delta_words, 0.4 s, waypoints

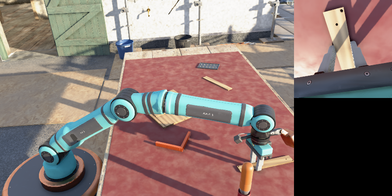R 380 818 829, -1 100 -1, -20 1 98, 33. Base. Camera 832, -4 49 87, 100 8 0

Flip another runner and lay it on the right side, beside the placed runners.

R left 9 up 15 away 4 tipaway 0 close 9 B500499500
